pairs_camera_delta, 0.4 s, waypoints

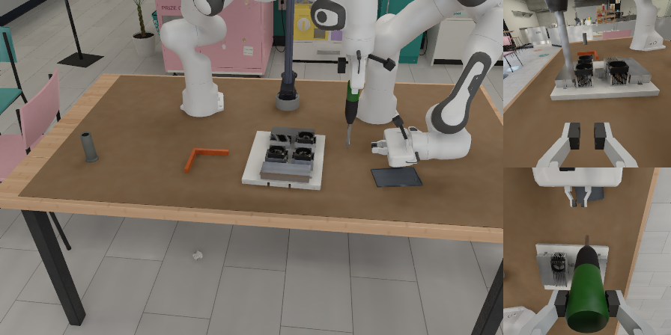R 304 -243 1358, 6 81 59, -14 59 -80, 37. L 404 -65 1500, -98 2 19, 15 -51 85, 14. Camera 939, -3 -81 -59

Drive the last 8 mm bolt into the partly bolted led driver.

R: position x=-94 y=+40 z=-15 rotation rx=+0.1 ry=-0.1 rz=+0.1 grip=-37 | L: position x=+27 y=+10 z=-8 rotation rx=-15.6 ry=+11.4 rz=-8.8 grip=-3
